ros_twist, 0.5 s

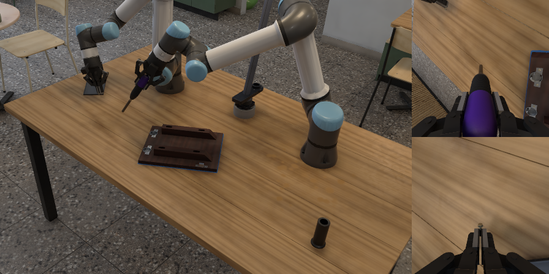R 381 -566 824, 13 42 -90, 45 -83 -33, 2. L 413 -229 1000, 28 -45 -84, -42 73 -54, 31. Camera 1465 943 1866, -63 -50 -59, -64 77 4

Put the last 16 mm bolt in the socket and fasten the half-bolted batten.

right_twist: {linear: {x: 0.071, y: 0.113, z: 0.022}, angular: {x: 0.23, y: -0.36, z: 1.15}}
right_gripper: {position: 0.000}
left_twist: {linear: {x: -0.040, y: -0.099, z: -0.008}, angular: {x: -0.25, y: -0.14, z: 0.01}}
left_gripper: {position: 0.021}
